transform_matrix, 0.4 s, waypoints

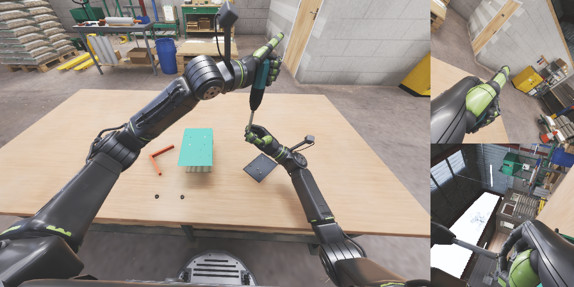R 493 -94 1014, -25 85 46, 96 27 2, 0, tips 17 39 106, 19 51 108, 7 44 67, -10 42 60, -22 41 54. L 490 -169 1225, -7 -99 -13, -100 7 2, 0, tips 65 -96 80, 22 -35 67, 5 -34 71, -11 -34 72, -28 -40 76. Base. Head 2 47. Camera 103 1 1368, 68 2 -73, 3 -100 0
right matrix: 0.111 0.962 -0.248 0.493 -0.443 0.271 0.854 -0.094 0.889 0.015 0.457 1.014; gripper: 0.000; thumb: 0.017 0.039 0.106; index: 0.019 0.051 0.108; middle: 0.007 0.044 0.067; ring: -0.010 0.042 0.060; little: -0.022 0.041 0.054
left matrix: 0.010 -0.998 -0.067 0.490 -0.126 0.065 -0.990 -0.169 0.992 0.018 -0.125 1.225; gripper: 0.000; thumb: 0.065 -0.096 0.080; index: 0.022 -0.035 0.067; middle: 0.005 -0.034 0.071; ring: -0.011 -0.034 0.072; little: -0.028 -0.040 0.076
base: 0.000 0.000 0.000
head: 0.034 0.819

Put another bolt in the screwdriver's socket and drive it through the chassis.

right matrix: 0.087 0.962 -0.259 0.493 -0.360 0.273 0.892 -0.094 0.929 0.016 0.370 1.014; thumb: 0.018 0.041 0.105; index: 0.020 0.049 0.106; little: -0.021 0.041 0.053
left matrix: 0.010 -0.998 -0.068 0.490 -0.134 0.066 -0.989 -0.171 0.991 0.019 -0.133 1.223; index: 0.022 -0.038 0.062; middle: 0.005 -0.037 0.064; ring: -0.011 -0.036 0.068; little: -0.028 -0.040 0.074
base: 0.000 0.000 0.001
head: 0.045 0.818
